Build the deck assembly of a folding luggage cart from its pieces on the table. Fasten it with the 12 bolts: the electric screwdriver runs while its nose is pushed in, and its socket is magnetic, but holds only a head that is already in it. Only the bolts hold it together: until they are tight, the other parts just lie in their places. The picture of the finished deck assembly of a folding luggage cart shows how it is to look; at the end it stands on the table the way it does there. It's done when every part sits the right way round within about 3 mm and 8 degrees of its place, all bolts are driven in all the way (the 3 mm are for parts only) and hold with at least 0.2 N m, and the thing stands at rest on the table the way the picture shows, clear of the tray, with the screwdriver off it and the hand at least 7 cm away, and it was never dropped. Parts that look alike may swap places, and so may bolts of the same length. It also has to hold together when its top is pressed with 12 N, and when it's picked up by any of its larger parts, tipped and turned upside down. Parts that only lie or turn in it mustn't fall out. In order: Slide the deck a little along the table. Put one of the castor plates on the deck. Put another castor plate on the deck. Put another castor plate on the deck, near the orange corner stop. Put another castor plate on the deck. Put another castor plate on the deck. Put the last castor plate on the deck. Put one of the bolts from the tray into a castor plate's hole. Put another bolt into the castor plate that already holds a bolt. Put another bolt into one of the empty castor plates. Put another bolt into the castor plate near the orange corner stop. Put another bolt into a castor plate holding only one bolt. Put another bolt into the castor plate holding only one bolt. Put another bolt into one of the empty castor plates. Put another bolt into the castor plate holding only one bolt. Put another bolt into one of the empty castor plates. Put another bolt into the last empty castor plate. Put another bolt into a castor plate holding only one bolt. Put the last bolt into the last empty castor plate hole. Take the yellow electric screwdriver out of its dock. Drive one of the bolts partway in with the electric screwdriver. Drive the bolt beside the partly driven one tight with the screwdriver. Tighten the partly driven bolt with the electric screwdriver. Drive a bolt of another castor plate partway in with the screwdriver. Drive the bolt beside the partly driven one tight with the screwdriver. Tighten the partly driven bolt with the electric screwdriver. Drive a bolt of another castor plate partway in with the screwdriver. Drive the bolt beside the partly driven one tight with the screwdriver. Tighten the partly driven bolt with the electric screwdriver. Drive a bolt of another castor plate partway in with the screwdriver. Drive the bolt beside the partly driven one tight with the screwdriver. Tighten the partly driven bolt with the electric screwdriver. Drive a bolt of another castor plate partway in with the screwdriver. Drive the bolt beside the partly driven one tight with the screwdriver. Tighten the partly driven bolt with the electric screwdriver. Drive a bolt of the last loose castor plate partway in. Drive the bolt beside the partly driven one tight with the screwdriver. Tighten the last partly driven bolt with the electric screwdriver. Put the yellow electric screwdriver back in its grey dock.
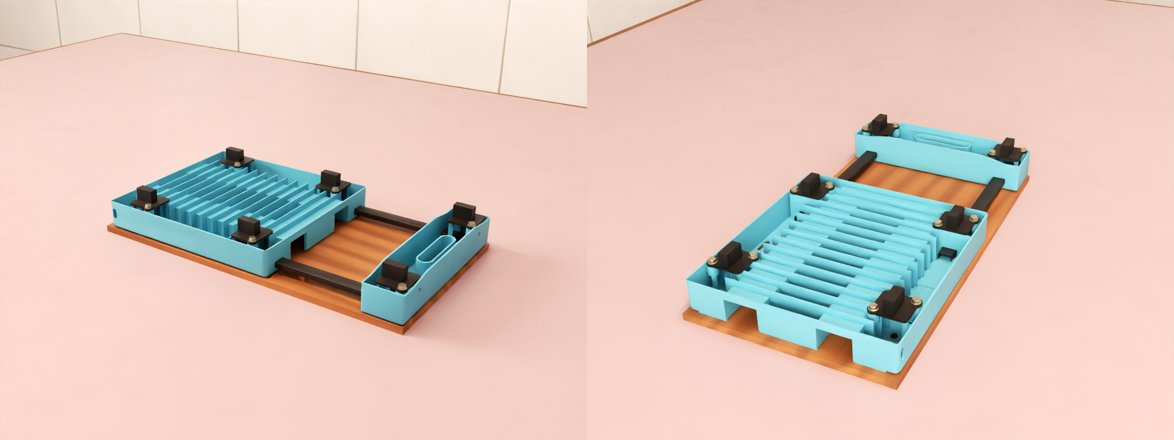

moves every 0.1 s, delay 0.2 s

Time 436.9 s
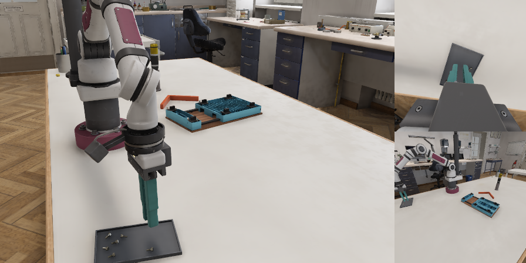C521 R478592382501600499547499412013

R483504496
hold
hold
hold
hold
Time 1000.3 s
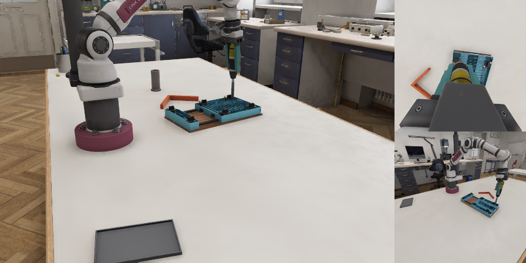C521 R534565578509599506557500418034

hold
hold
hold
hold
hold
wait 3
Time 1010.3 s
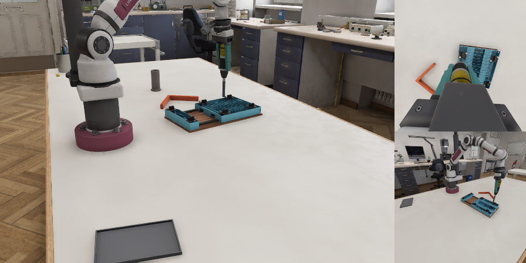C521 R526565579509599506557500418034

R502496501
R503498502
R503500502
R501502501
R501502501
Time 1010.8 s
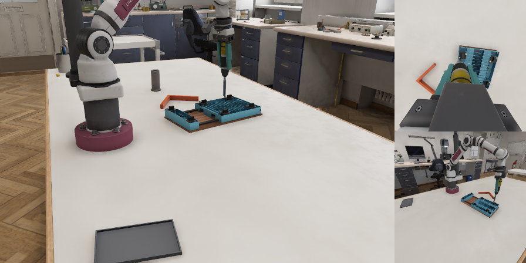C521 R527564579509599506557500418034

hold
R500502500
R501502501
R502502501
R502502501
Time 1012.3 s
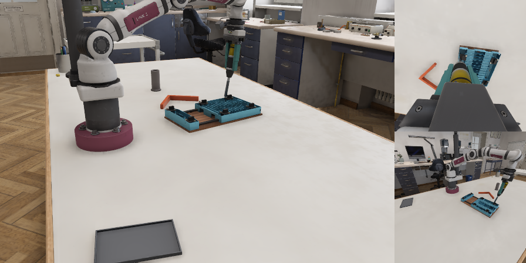C521 R532566583491599495557501418034

R502499501
R502500501
hold
R501501501
hold
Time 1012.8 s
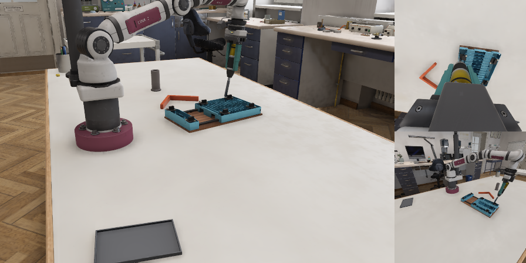C521 R533566583490599495557501418034

hold
hold
hold
R500501500501500498500
R498501499502500497500
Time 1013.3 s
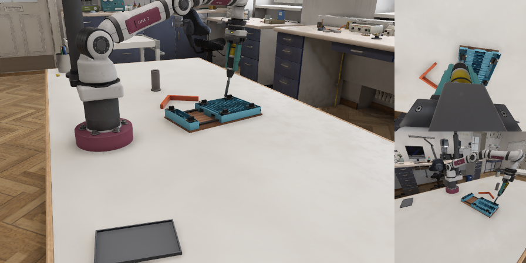C521 R533566583491599494557501418034

R496499497503500495500
R494499496504500494500
R492499495504500493500
R491500495504499492500
R492500495505499492500
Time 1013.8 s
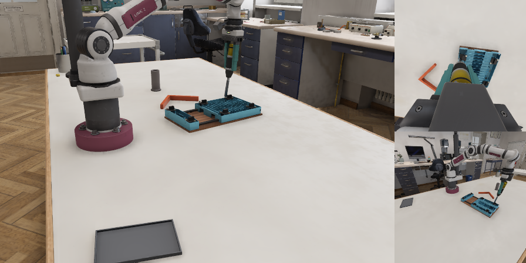C521 R531566582497600499557501418034

R493500495504500494500
R496501497502500497500
hold
R500502500
R500504500
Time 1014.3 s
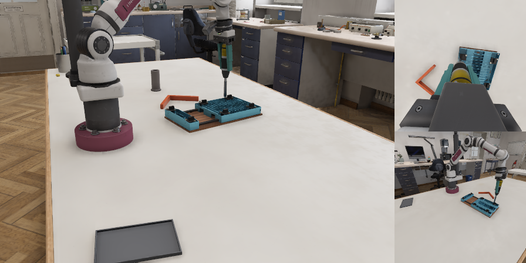C521 R527565580509599506557500418034

R500505500
R500505500
hold
hold
hold
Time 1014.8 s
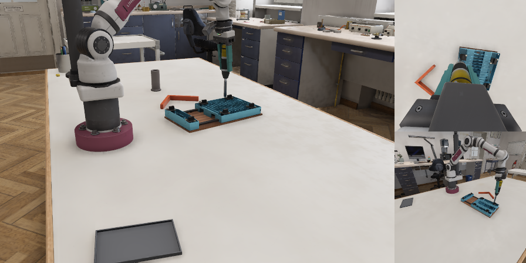C521 R527566580509599506557499418034

hold
hold
R500504500
hold
hold
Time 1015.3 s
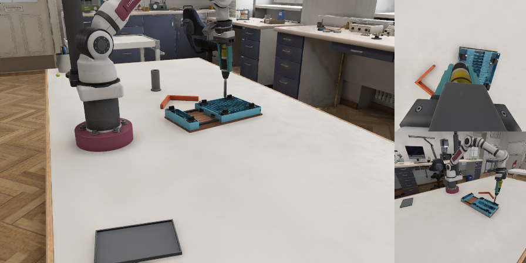C521 R527566580509599506557499418034

hold
hold
hold
hold
hold
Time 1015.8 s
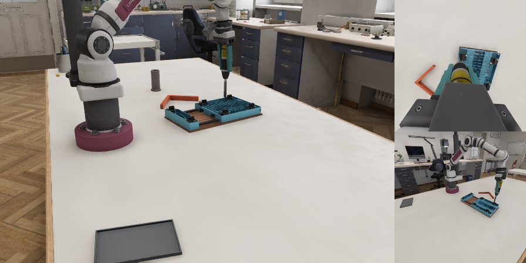C521 R527566580509599506557499418034

hold
hold
hold
hold
R500503500
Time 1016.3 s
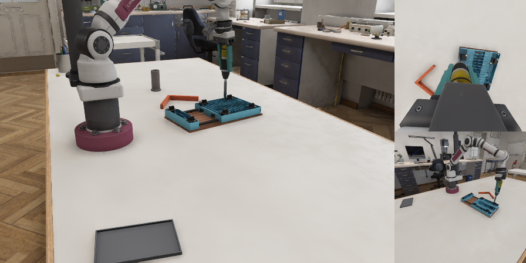C521 R527566580509599506557499418034

hold
R500504500
hold
hold
hold
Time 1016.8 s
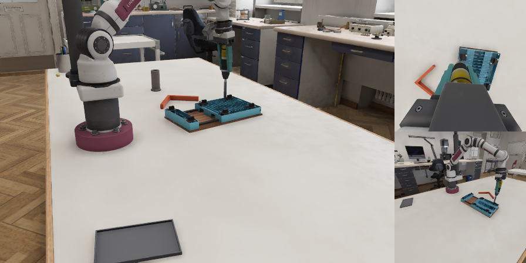C521 R527566580509599506557499418034

hold
hold
hold
R500503500
hold
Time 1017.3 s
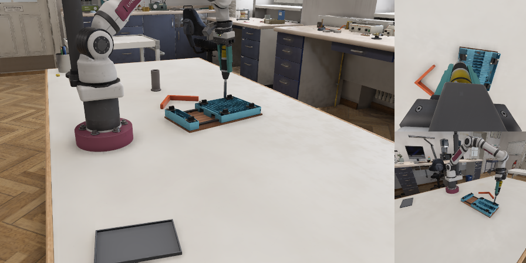C521 R527566580509599506557499418034

R500504500
hold
R500505500
hold
hold
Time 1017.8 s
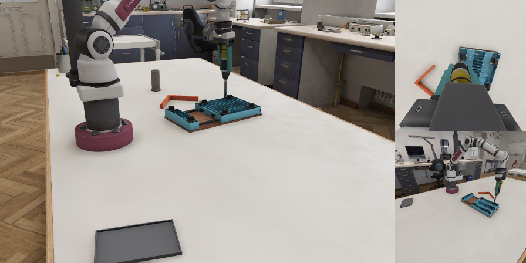C521 R527567580509599506557499418034

hold
hold
hold
hold
hold
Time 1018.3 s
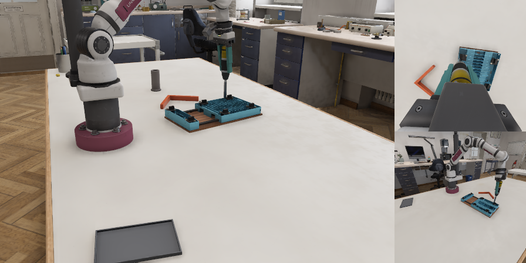C521 R527567580509599506557499418034

R500504501500500500500
R499503503498500499500
R497502505496500498500
R496502507495500497500
R495502507495500497500
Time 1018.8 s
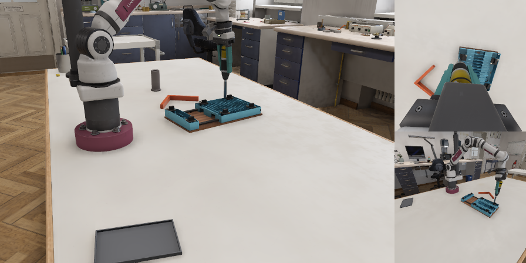C521 R527567580510599504557498418034

R495503508495500497500
R495503508495500497500
R495503509495500497500
R494503509495500497500
R495504509496500497500
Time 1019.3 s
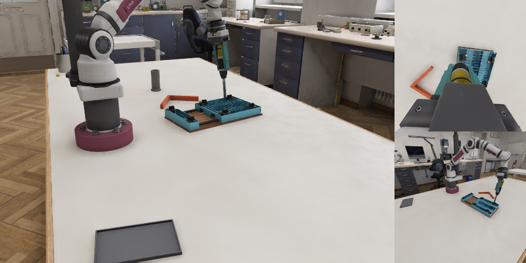C521 R525567584518598492556483419034

R495504508496500498500
R495504509496500498500
R494504509497499497500
R495504508497500498500
R495504508497500499500
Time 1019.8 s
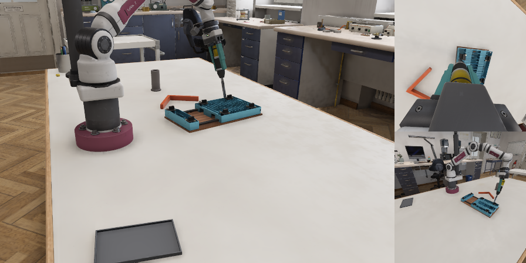C521 R523567587525595480554469422034

R496504508497500499500
R496504507498500498500
R496504507498500499500
R497503506498500499500
R499501503499500500500
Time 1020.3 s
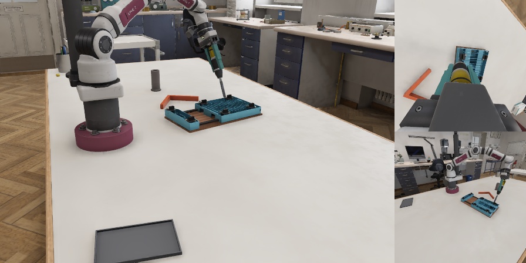C521 R521568590533589469551455426034

R500499500
R501497499
R502492498501500501500
R503487496503500502500
R506485492507500505500
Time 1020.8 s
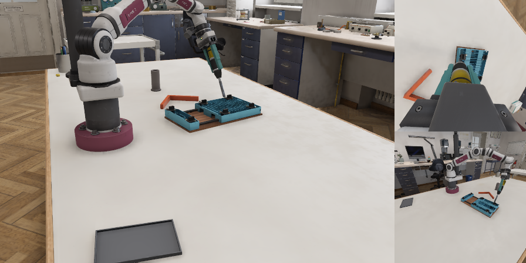C521 R520568591534588467551453427034

R510485488511500507500
R515487486513500509500
R520491484514500510500
R523494484515500510500
R524496484515500509500
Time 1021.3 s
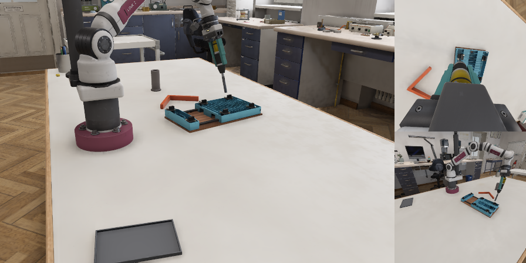C521 R524562587525595481555470422033

R521496487512500507500
R515498491509500506500
R509499494505500503500
R504499497
hold
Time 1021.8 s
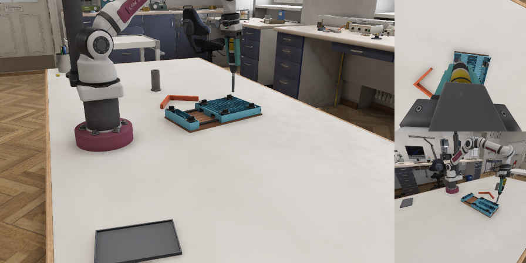C521 R535560580510599504557498418034

hold
hold
hold
hold
hold
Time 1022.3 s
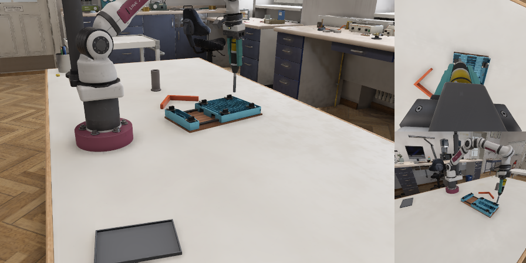C521 R536560579509599506557499418034

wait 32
R499500499
R497502498
R496503497
R496504496500500501500
R497504497
R499504499
R500505500
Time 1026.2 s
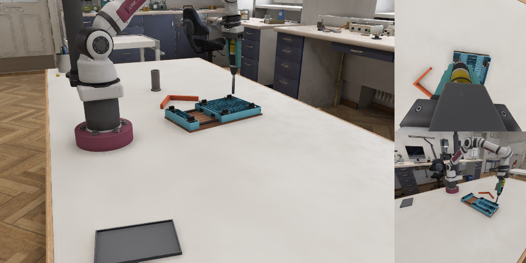C521 R535562578509599506557500418034

R500506500
R500506500
R499505500
R499504500
R499504499
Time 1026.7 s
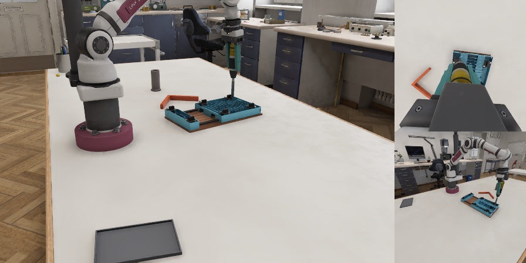C521 R535565578509599506557500418034

R499504499
hold
R499503500
hold
R499504500
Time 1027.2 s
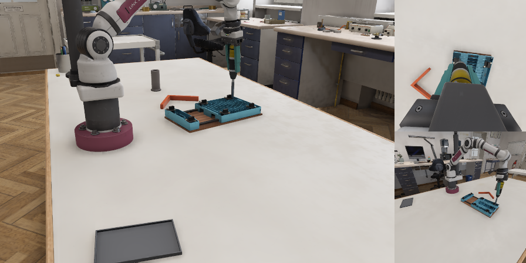C521 R534566578509599506557500418034

hold
R500504500
hold
R499504500
R499504500
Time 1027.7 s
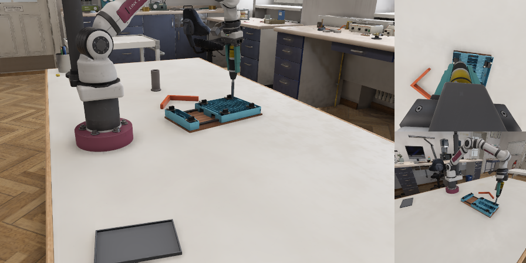C521 R535566578509599506557500418034

hold
hold
hold
hold
hold
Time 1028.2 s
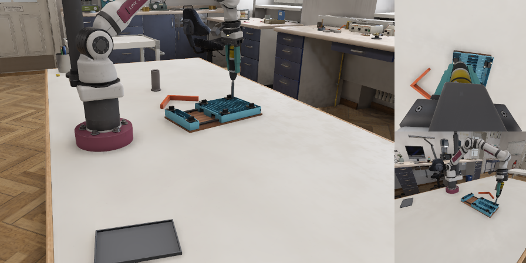C521 R535566578509599506557500418034

hold
hold
hold
hold
hold
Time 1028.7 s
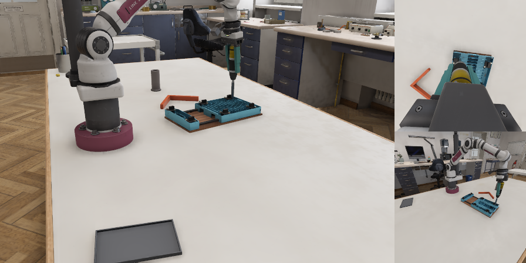C521 R535566578509599506557500418034

hold
R499504499
R499505499
hold
R500505500
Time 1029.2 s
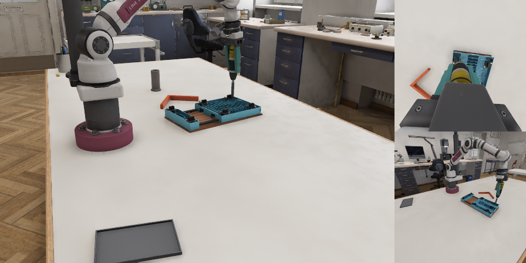C521 R534567578509599506557500418034

hold
hold
hold
hold
hold
